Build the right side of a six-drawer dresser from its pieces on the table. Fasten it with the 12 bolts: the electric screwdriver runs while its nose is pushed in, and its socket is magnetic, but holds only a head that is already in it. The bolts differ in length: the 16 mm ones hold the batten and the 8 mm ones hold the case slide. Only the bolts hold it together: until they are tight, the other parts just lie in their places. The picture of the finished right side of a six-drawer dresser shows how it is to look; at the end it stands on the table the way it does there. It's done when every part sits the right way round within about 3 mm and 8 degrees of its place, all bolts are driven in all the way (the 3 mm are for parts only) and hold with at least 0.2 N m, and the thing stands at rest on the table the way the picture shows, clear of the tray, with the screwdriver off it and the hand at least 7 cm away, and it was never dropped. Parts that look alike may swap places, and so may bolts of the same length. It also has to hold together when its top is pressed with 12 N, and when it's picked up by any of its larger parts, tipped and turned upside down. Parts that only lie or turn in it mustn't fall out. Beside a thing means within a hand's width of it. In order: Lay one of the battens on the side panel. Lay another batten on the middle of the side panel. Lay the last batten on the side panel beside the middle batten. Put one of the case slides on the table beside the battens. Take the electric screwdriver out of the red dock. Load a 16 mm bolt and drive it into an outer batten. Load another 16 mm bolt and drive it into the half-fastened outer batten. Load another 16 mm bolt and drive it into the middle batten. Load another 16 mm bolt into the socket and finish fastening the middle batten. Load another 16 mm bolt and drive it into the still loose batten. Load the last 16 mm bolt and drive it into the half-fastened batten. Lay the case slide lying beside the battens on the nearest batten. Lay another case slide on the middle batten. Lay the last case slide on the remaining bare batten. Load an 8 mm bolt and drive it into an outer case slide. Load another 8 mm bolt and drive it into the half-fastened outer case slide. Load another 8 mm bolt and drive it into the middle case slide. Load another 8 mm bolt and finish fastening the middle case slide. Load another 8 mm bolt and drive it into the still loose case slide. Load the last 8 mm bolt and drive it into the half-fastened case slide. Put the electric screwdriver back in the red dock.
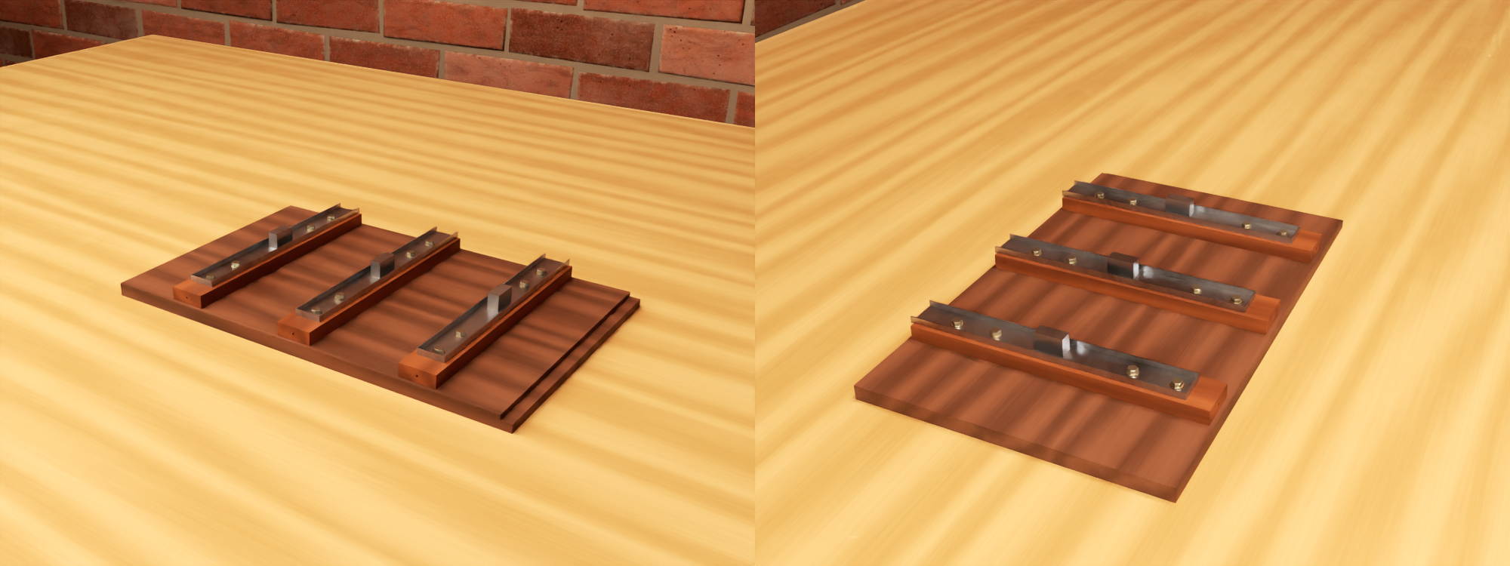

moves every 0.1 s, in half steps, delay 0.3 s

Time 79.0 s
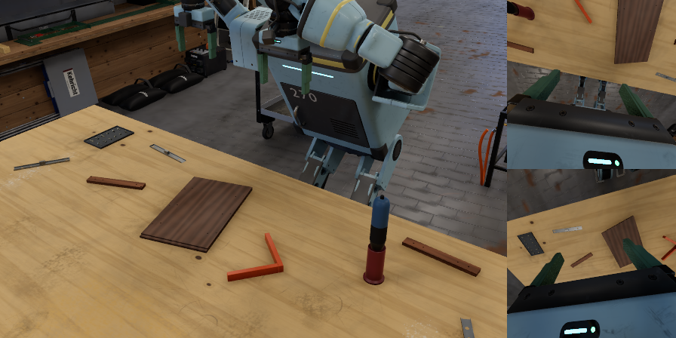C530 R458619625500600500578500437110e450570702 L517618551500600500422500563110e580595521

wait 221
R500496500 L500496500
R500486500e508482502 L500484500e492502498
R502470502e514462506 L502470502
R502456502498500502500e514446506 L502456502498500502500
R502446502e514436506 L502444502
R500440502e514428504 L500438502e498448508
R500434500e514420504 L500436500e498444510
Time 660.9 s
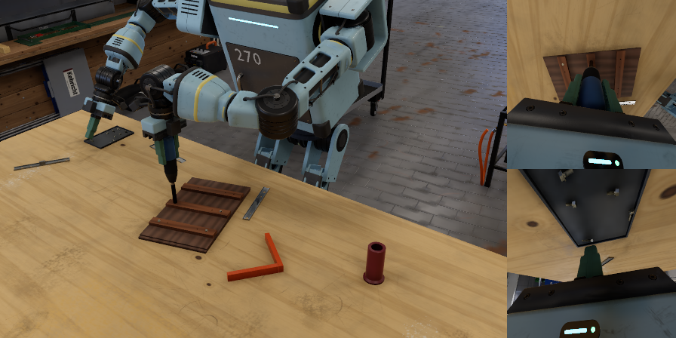C530 R354704666464582455578500438000e411609735 L441671563501600500563500578035e512626535

R500506500
hold
R498504500
R498506500
hold
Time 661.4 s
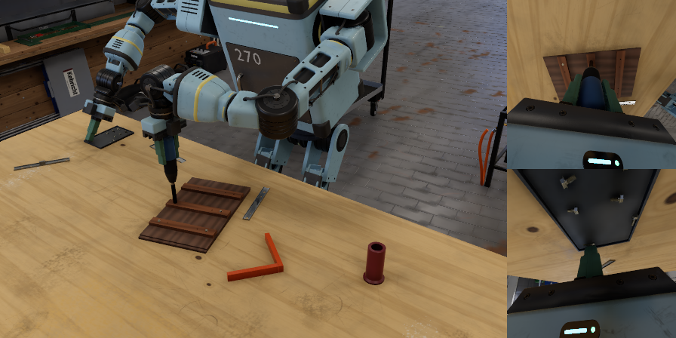C530 R354706666464582455578500438000e410609735 L441671563501600500563500578035e512626535

R500504500
R500506500
R500500500
hold
hold
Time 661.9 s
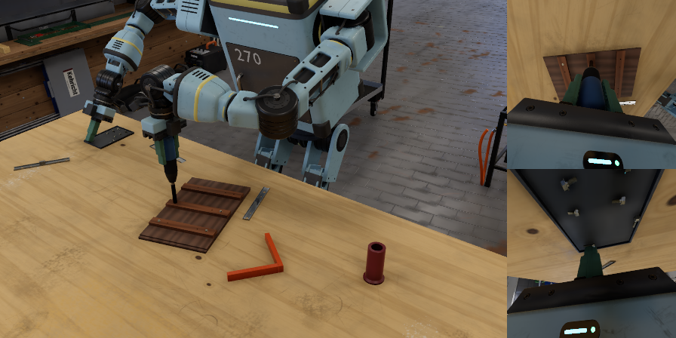C530 R353707666464582455578500438000e410609734 L441671563501600500563500578035e512626535

hold
hold
hold
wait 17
R500500500
R502500502
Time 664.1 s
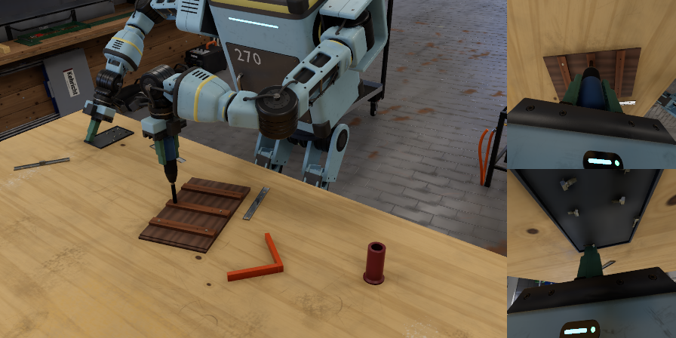C530 R353707666464582455578500438000e410609734 L441671563501600500563500578035e512626535

R506500508
R508498510
R508496510
R506492508502498498500
R502490504506500494500
R500488498512500490500e494492496
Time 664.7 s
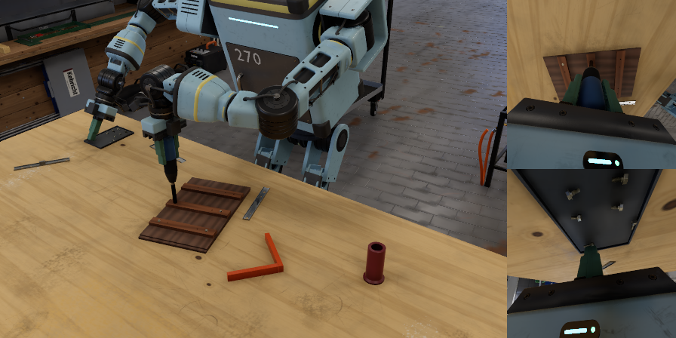C530 R355706668464582455578500438000e412609736 L441671563501600500563500578035e512626535

R498490496518500486500
R496490496524500482500e476496480
R496494496528500478500
R496492494528500478500
R492490492524500482500
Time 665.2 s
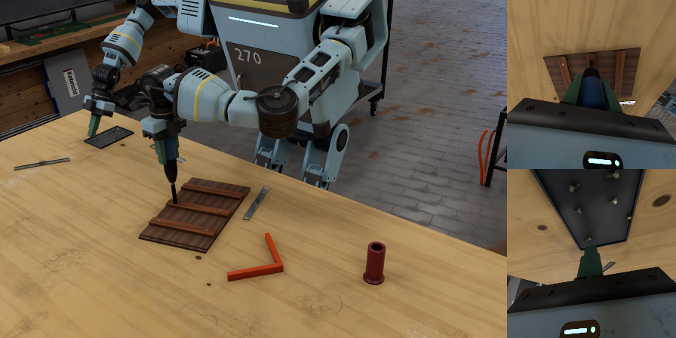C530 R355703669473591467578500438000e409607734 L441671563501600500563500578035e512626535

R494494496520500484500e463476457 L500508500
R496496498518500486500
R500498496514500490500
R502502498510500492500 L500512500
R500498498508500494500
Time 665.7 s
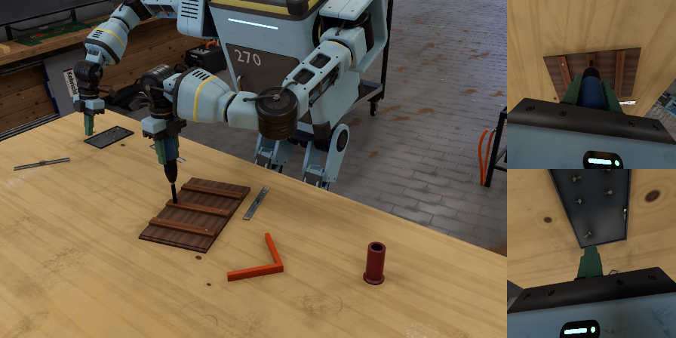C530 R354701667490599487578500438000e399602724 L441670563501600500563500578035e512626535

R502500492508500494500
R504504490506500494500
R500500496506500494500e484484476
R496494504506502496500
R494494502504502500500e494486490
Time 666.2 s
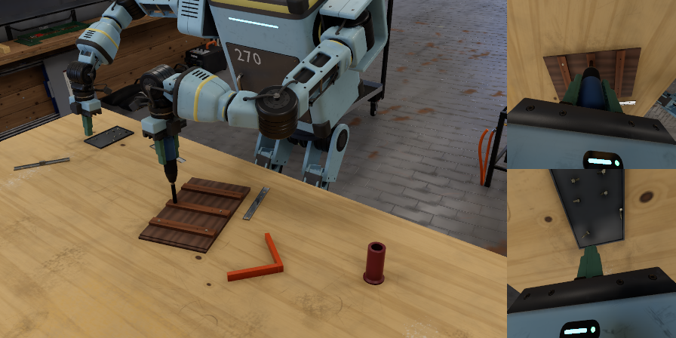C530 R355701666495600494579500438000e396601719 L441671563501600499563500578035e512626535

L502512500e504514496
Re498496498
hold
hold
hold
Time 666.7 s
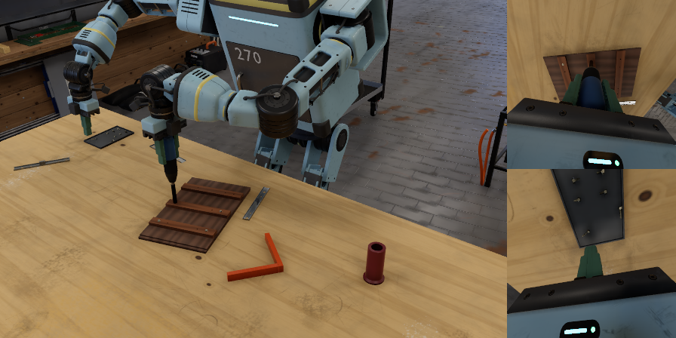C530 R354701667497600498578501437000e394599716 L441671563501600500563500578035e512626535

L500508500
hold
hold
R500500500
hold
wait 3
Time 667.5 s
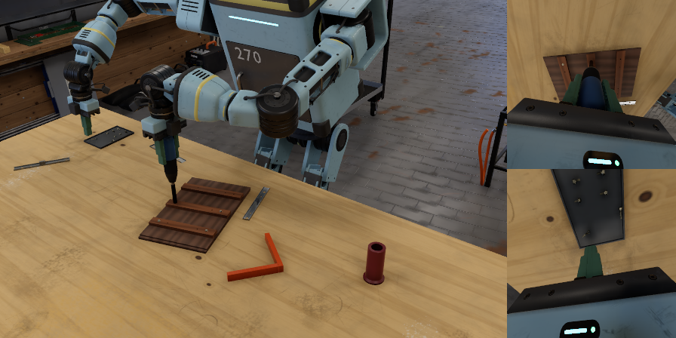C530 R354700666497600498578501437000e394598715 L441671563501600500563500578035e513626535

hold
hold
hold
hold
hold
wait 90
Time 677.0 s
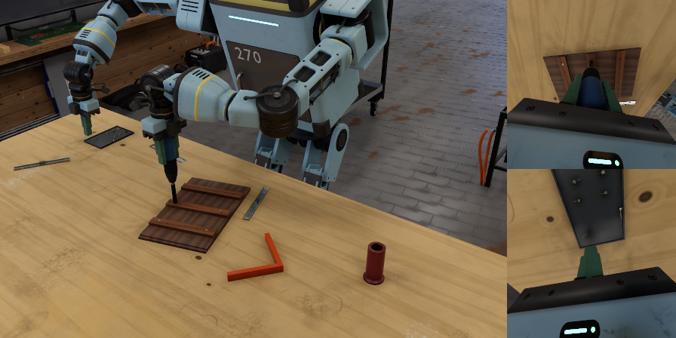C530 R354700666497600498578501437000e394598715 L441671563501600500563500578035e513626535

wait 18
R498500500
R498500502500502500500
R498498504502504502500
R498498504502504502500
R498498504502504502500e500494498
R498498506502506502500
R496498506502508504500
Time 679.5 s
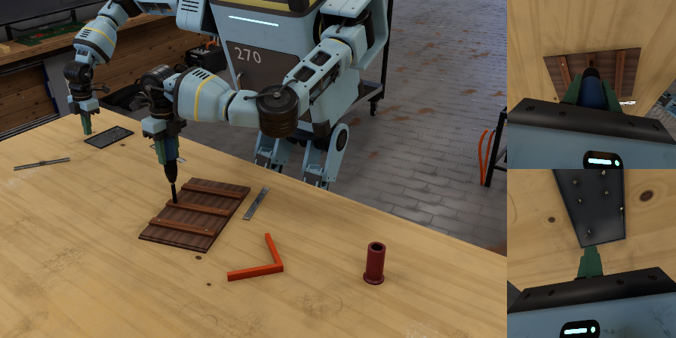C530 R354700667496600499577502436000e394598716 L441671563501600500563500578035e513626535

R498500510504508504500e500496502
R496496508504508504500 Le502512496
R496496506502508504500e500494502
R498498510502510504500 Le502510496
R492490506502512506500e500484500
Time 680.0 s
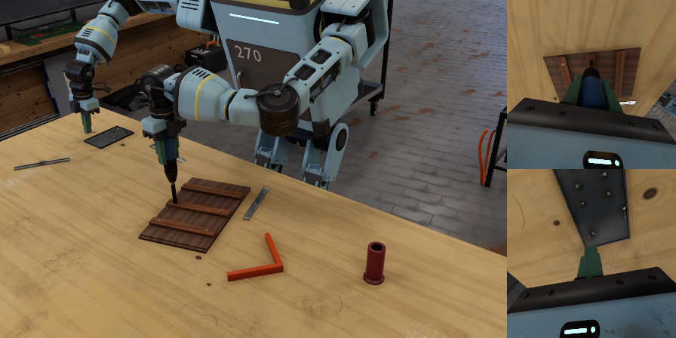C530 R353699669493600502572506431000e395597717 L441671563501600500563500578035e513625536

R498502516506514504500 Le504510496
R494492508502512508500e498482498
R500502516504512506500 Le502514496
R494490508500514508500e498480498
R502506518504516506500 Le502514496
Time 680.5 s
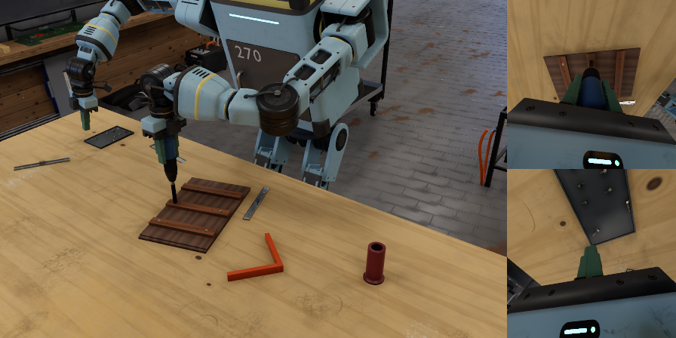C530 R353699673489599506563512424000e396597718 L441671563500600500562500578035e513625536

R494488508500516510500e496474496
R504508518504516506500 Le500516496
R492488508500516508500e494468492 L502502498
R506510518502518506500e482452476 L504514502e500518494
R492484506498516512500e494460492
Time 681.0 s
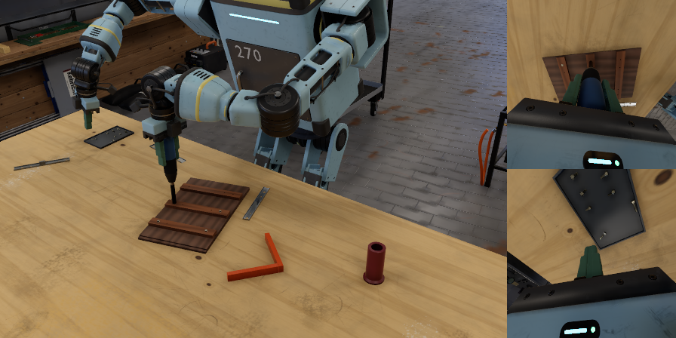C530 R351695674481598508551517416000e399600723 L441670562499600499563501578035e513624536

R504496512498520510500
R496498500500496500500e500500498 L498500502500500500500
R508518502504486490500 Le500500502
Re496506494
L500500500502502500500e506494504
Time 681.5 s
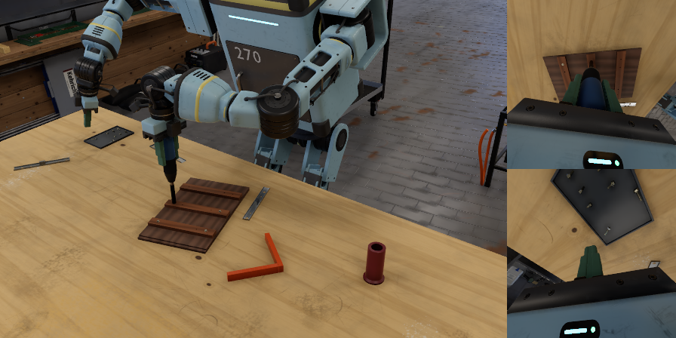C530 R351698677479597511543520412000e397595720 L441672562499600499562501578035e513627535

Re496496492
R496494498 Le504494502
Re496496492
Le502494502
hold
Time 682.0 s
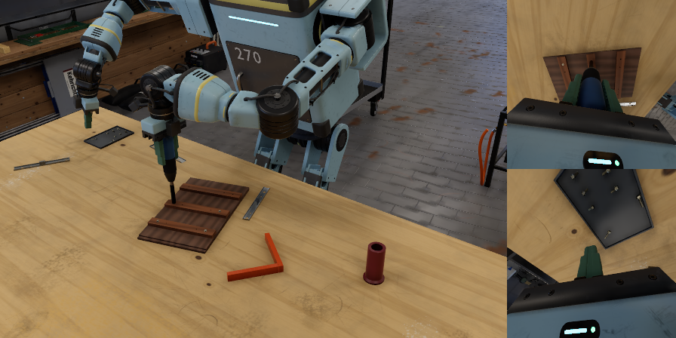C530 R353700677481598512546519413000e397598720 L441672562499600499562501578035e513627536

hold
hold
hold
hold
hold
